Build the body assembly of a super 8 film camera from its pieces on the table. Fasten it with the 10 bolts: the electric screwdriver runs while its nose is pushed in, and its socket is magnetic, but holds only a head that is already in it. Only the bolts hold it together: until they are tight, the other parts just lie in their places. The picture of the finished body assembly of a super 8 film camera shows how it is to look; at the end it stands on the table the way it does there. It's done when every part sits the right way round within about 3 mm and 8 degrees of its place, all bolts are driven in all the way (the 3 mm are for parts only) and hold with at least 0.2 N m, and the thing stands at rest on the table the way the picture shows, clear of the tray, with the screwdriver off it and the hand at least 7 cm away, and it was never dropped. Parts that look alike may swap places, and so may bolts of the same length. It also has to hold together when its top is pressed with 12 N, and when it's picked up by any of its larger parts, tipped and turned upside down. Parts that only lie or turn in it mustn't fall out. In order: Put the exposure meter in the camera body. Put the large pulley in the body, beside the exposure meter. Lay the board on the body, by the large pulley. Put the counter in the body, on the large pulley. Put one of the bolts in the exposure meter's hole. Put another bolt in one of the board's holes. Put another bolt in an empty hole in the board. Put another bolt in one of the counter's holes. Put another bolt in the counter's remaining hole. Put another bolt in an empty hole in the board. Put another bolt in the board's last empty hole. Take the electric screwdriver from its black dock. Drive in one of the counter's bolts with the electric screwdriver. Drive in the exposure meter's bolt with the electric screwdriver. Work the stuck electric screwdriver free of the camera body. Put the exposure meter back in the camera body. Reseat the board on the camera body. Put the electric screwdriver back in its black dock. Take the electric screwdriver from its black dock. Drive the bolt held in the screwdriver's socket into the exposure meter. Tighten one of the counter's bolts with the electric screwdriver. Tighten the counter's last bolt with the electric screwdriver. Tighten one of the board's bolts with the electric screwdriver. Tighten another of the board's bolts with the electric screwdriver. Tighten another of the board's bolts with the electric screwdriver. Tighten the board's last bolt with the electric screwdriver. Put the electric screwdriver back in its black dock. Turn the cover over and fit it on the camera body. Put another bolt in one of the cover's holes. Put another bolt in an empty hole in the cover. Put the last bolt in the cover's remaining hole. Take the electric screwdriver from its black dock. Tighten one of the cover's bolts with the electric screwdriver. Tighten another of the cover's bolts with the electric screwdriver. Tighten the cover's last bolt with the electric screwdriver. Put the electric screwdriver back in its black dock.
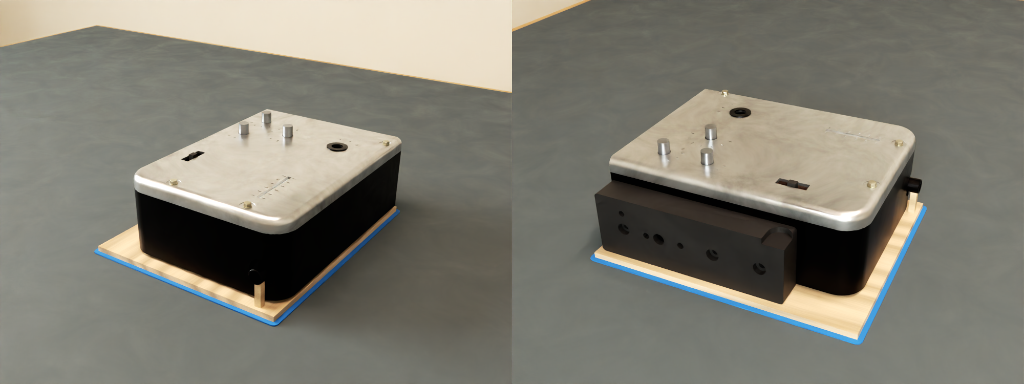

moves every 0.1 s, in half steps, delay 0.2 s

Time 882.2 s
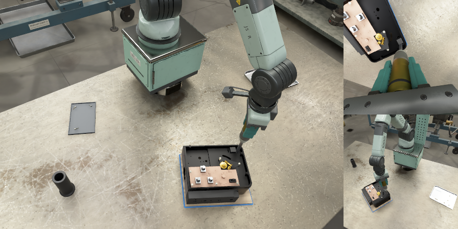C553 R569656354508600506518493598033e523543395

hold
hold
hold
hold
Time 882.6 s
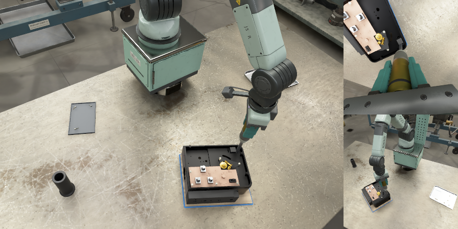C553 R569656354508600506518493598033e523543395

hold
hold
hold
hold
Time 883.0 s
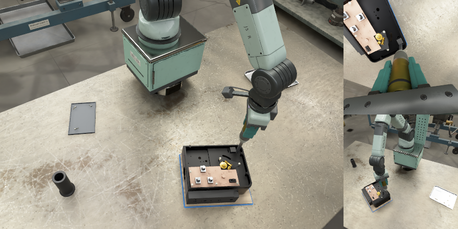C553 R569656354508600506518493598033e523543395

hold
hold
hold
hold
